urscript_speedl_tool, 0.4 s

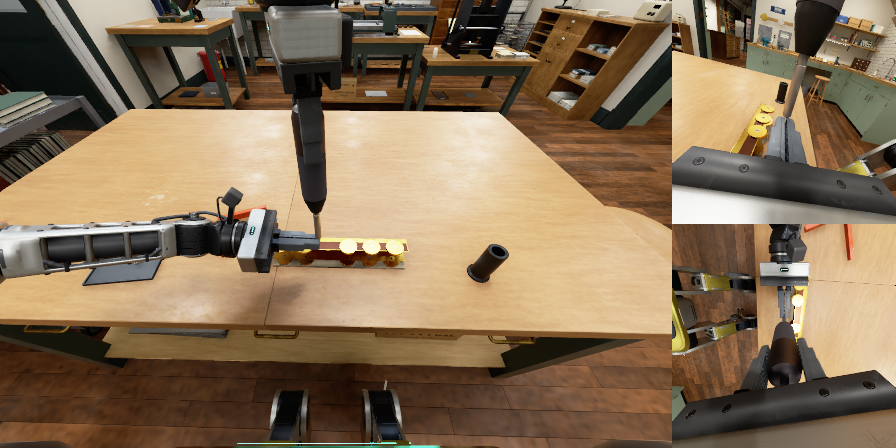R -33 136 253, 0 100 1, -26 -1 96, 37. L -42 332 254, 99 12 3, 3 0 -100, 1. Base. Head 0 48. Camera 467, 0 74 67, 100 0 0

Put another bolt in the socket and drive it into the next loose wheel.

speedl(in_tool([0.000, 0.001, -0.008, 0.00, 0.00, 0.00]), a=5) # right
rq_move(193) # right
speedl(in_tool([-0.001, 0.000, 0.001, 0.01, 0.00, -0.01]), a=5) # left
rq_move(255) # left
set_base([0.000, 0.000, 0.000])
set_head([0.00, 0.00])
